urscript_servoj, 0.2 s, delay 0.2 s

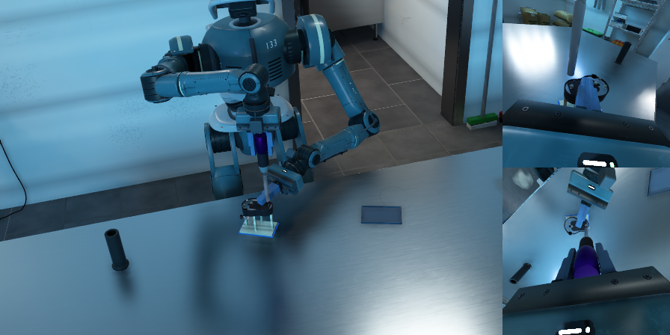R joints 104 17 -89 73 -78 99 -103, 518 -60 272, 0 0 -100, 34 94 0, 35. L joints 27 23 -54 102 -145 21 0, 492 -72 95, 56 -80 -19, -82 -57 0, 0. Torso joints 339. Base. Camera 1921 -257 1130, -84 10 -54, 18 98 -10
servoj([1.8211, 0.2913, -1.5521, 1.2753, -1.3640, 1.7258, -1.7905]) # right
rq_move(174) # right
servoj([0.4762, 0.3938, -0.9344, 1.7849, -2.5258, 0.3639, 0.0025]) # left
rq_move(255) # left
set_torso([0.339])
set_base([0.000, 0.000, 0.0000])

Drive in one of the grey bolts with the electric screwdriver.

servoj([1.8195, 0.2935, -1.5530, 1.2763, -1.3647, 1.7261, -1.7910]) # right
rq_move(255) # right
servoj([0.4760, 0.3941, -0.9372, 1.7798, -2.5259, 0.3720, 0.0028]) # left
set_base([0.000, 0.000, 0.0001])
